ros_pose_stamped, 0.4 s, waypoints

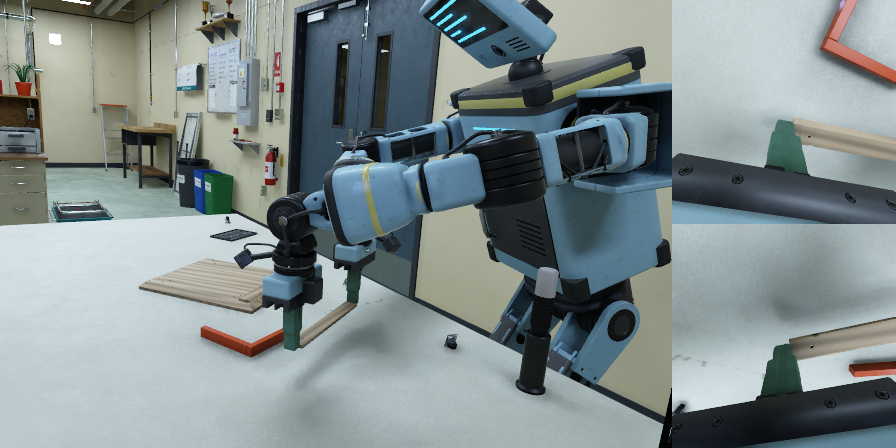R 457 47 63, 0 1 -100, 62 79 1, 0. L 613 245 66, -2 -1 -100, -61 -79 2, 0. Base. Camera 735 977 419, -24 -95 -20, -97 23 6
right_pose: {position: {x: 0.4567, y: 0.0473, z: 0.0629}, orientation: {x: -0.328, y: -0.945, z: -0.003, w: 0.000}}
right_gripper: {position: 0.0000}
left_pose: {position: {x: 0.6134, y: 0.2449, z: 0.0663}, orientation: {x: 0.946, y: -0.324, z: -0.007, w: 0.006}}
left_gripper: {position: 0.0000}
base: {forward: 0.0000, left: 0.0000, turn_left: 0.000}

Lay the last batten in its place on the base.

right_pose: {position: {x: 0.4708, y: 0.0653, z: 0.0546}, orientation: {x: -0.332, y: -0.943, z: -0.018, w: -0.006}}
right_gripper: {position: 0.0003}
left_pose: {position: {x: 0.6198, y: 0.2474, z: 0.0548}, orientation: {x: 0.943, y: -0.332, z: -0.011, w: 0.018}}
base: {forward: -0.0001, left: 0.0001, turn_left: 0.000}
